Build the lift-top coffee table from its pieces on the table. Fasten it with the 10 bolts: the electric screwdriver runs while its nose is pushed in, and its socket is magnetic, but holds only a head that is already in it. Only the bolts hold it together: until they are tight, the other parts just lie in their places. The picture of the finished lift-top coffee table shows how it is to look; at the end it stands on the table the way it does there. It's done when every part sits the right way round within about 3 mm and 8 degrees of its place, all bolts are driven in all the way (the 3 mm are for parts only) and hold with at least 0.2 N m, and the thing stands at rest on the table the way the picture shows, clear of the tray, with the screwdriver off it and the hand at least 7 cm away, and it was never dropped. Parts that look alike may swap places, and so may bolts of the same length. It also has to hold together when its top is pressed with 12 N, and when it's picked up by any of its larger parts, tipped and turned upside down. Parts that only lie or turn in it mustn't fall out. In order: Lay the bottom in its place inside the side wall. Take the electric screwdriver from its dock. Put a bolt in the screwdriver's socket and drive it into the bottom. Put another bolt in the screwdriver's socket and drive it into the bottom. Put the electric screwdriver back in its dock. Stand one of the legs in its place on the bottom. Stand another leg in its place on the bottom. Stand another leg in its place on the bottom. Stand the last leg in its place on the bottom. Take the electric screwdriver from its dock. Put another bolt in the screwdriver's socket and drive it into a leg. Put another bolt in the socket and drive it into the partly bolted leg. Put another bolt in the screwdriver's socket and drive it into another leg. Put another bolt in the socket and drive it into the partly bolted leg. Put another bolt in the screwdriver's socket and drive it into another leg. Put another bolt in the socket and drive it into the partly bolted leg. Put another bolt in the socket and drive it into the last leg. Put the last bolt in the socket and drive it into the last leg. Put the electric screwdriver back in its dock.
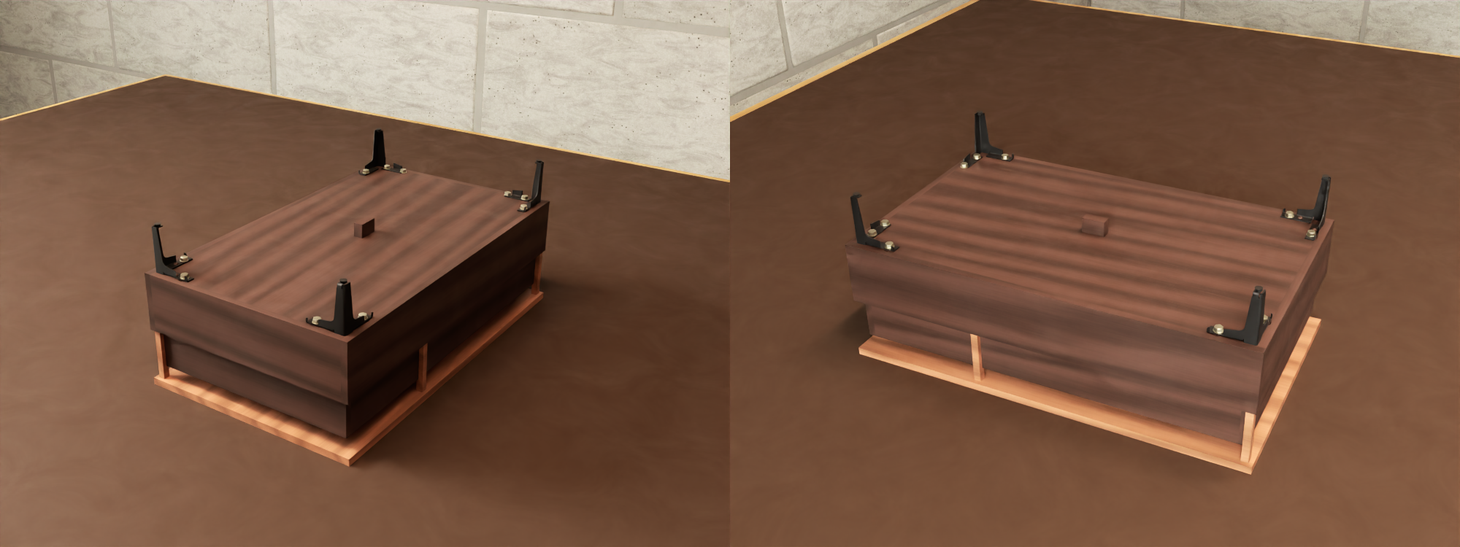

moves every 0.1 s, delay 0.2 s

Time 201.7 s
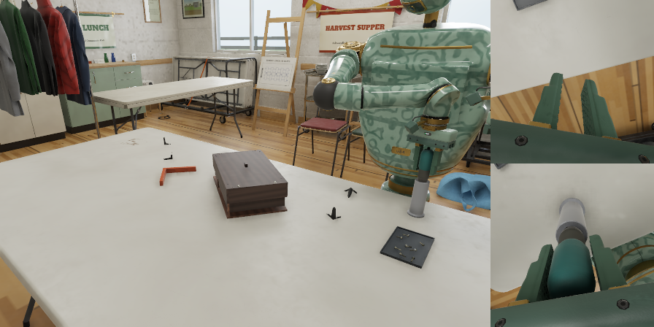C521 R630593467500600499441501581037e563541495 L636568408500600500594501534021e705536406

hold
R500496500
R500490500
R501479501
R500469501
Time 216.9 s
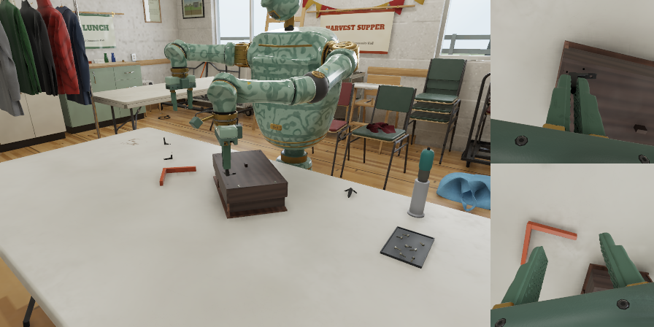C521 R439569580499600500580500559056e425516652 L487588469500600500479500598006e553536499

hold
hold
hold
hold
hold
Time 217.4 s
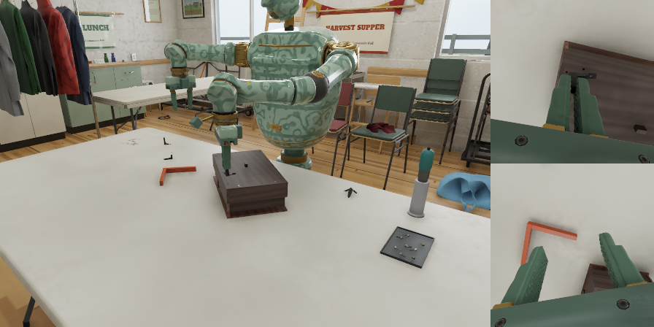C521 R439569580499600500580500559056e425516652 L487588469500600500479500598006e552536499

hold
hold
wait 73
R500501501500502500463
R498503502500506500500 L501501500
R496508504500512500500 L502503499
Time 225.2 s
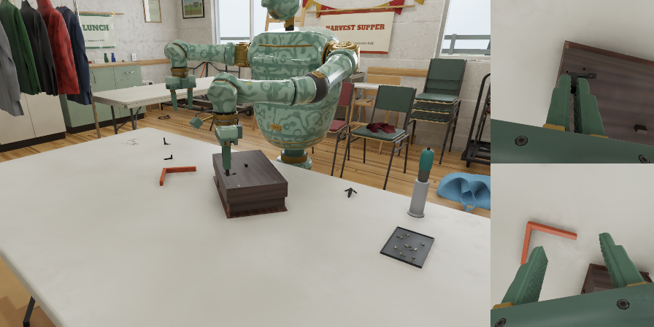C521 R439568580499600500581500559056e425516652 L487588469500600500479500598006e552536499

R493516506500520500500 L503505499
R491521508500526500500 L503507499
R491522509500529500500 L501509499
R491522509500530501500 L500509500
R491521510500531501500 L501508500
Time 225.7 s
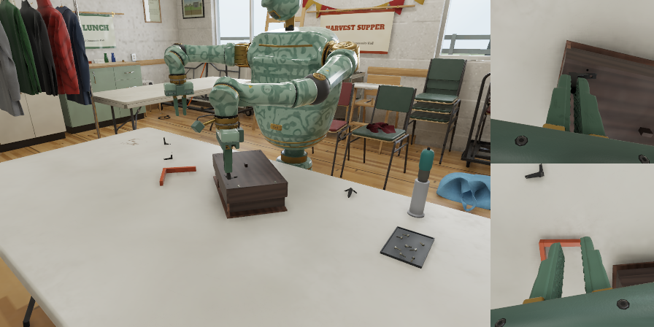C521 R435576583499600501596500528019e426518655 L488591468500600500479500598006e553538499

R491521509500531500500 L501505500
R491522508500530500500 L501502501
R491523508500530501500 L501501501
R491525509500530501500
R491525510500530500500
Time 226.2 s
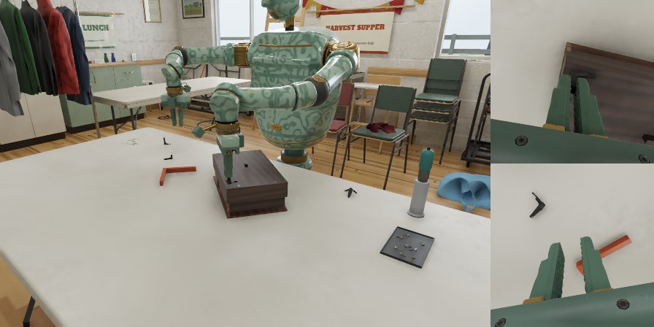C521 R430587587500600501597501476019e426522659 L488594468500600500479500598006e553539500

R491524510500531500500
R491523509500531501500
R492522508500530501500
R492522507500529500500
R491522508500528500500
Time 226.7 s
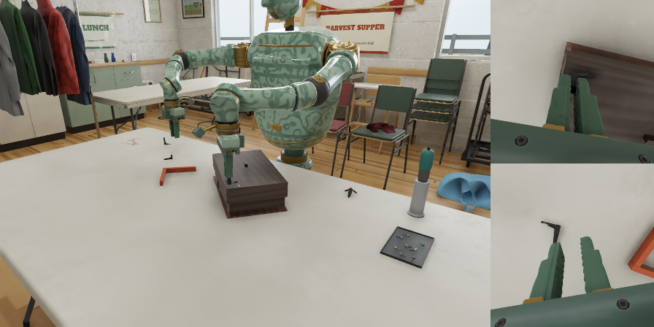C521 R425603593500600502563502422019e427526662 L488594468500600500479500598006e553539499

R492522508500524501500
R495522506500517501500
R498519504499509500500e500504497
R498513502499503500500
R499507500
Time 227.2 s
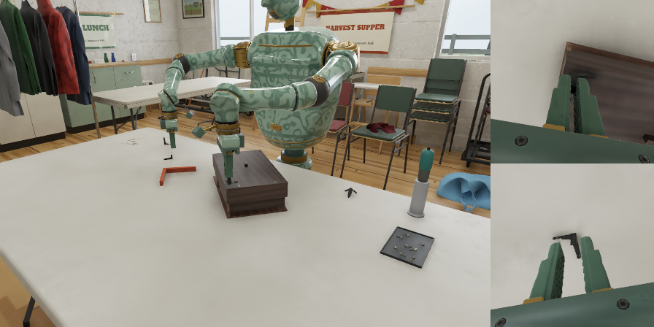C521 R421615596501600503525502403019e427530662 L488594468500600500479500598006e553539499

R500503500
hold
hold
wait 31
L500501500500507502500
L499503500501517504500
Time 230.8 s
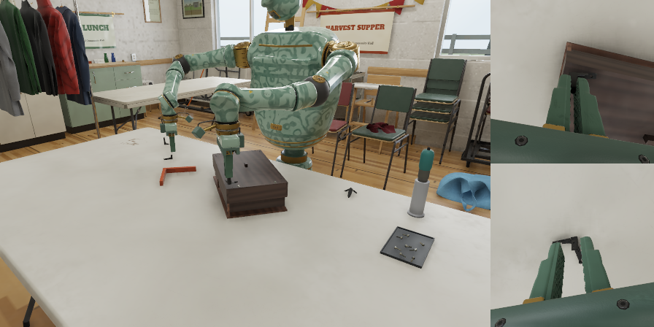C521 R420618597501600502524502403019e427531661 L488594468500600500479500598006e553539500

L500503500502516504500
L500502500
L500502500
L500502501
L501502501
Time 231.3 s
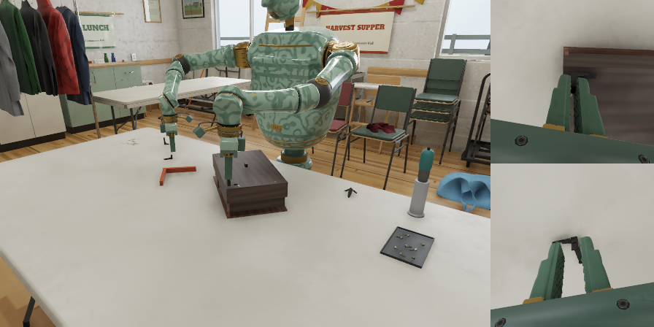C521 R420618597501600502524502403019e427531661 L488595468496600503498497600006e555541499

hold
L501501500
hold
L501500500
L502499500500501500500
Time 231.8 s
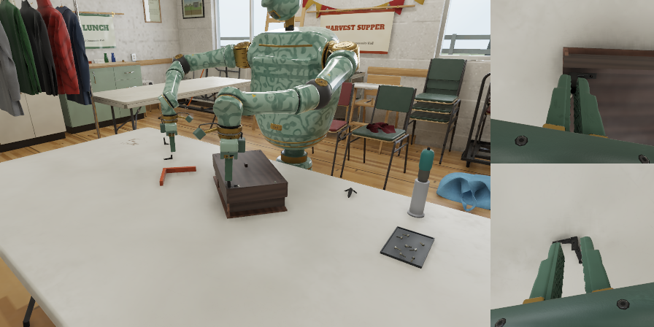C521 R420618597501600502524502403019e427531661 L488596468496600503498497600006e555541499

hold
L501500500500500500500
L501500500
hold
hold
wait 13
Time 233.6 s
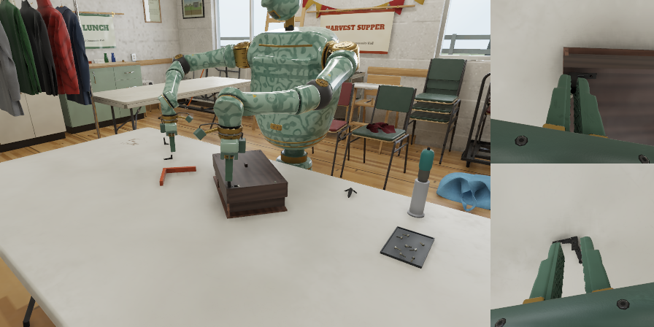C521 R420618597501600502524502403019e427531661 L488597468495600503498497600006e555542499

hold
hold
hold
hold
hold
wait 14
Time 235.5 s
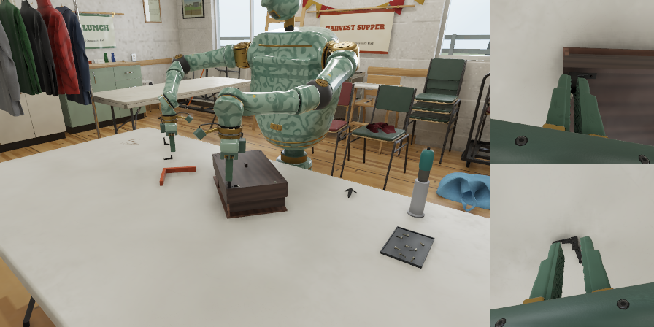C521 R420618597501600502524502403019e427531661 L488597468495600503498497600006e555542499

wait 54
L501500500500500500515
L501500500500500500514
L501499500
hold
R500501501 L500498501
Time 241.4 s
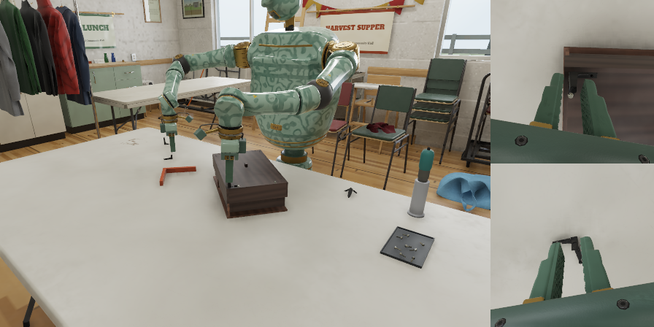C521 R420618597501600502524502403019e427531661 L488597468495600503498497600020e555542499

R501503501 L501496501
R501507501 L501492500
R500510500 L500486499
R500511499 L500478499
R500511500499500500500 L501471498
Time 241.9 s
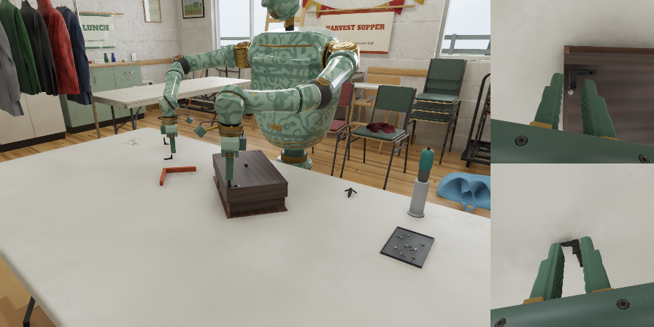C521 R420620597501600502524502403019e427532661 L488594468495600503498497600020e556541498

R500509500 L501468498
R500506500 L501469499
R500503500500500501481 L501474500
R501501500 L501481500
L501489500
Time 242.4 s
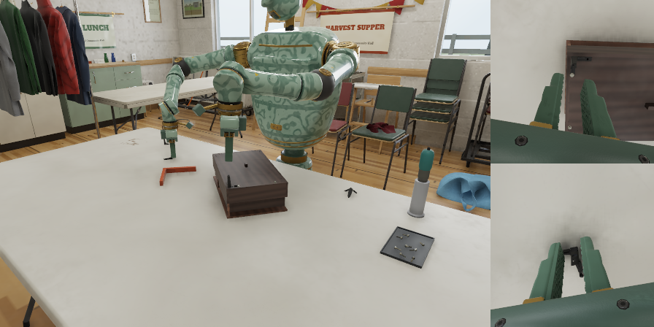C521 R420625597501600501524501403019e428534659 L489580467495600502498497600020e556534497

hold
L500499501
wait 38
L500499500500500500505
R500498500 L501499502500502500500
R500494500 L501499506500506501500
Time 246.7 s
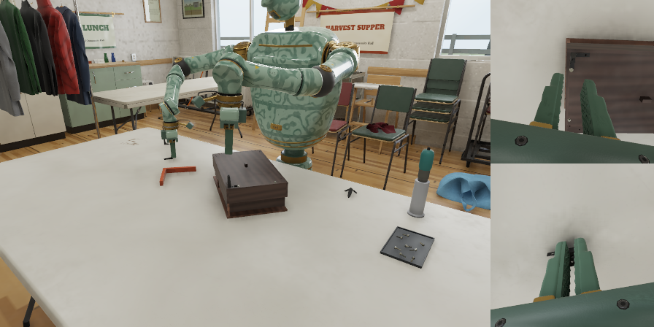C521 R420626597500600501524501403007e428534659 L489575467495600503498497600020e556531496

R502488499500499499500 L502498511501512504500
R504482498499497499500 L502496517503518506505
R510479492498491498500 L503495521503523507505
R517480486496485496500 L503496524502525508497
R522482482494480495500 L504496525502526509500
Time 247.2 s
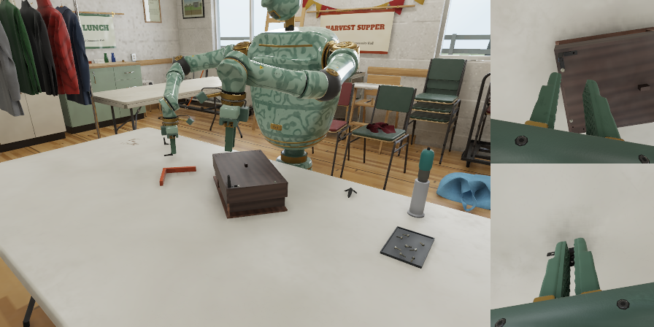C521 R421620595501600500527500404007e428532660 L489574472490599507520496598025e560534494

R526483480493476495500 L505495525502527510500
R528484478492474495500 L505495524501526510500
R527484476491474495500 L504496524500526510500
R527484475491475495500 L503496524500526511500
R529483475490475496500 L502495525500525512500
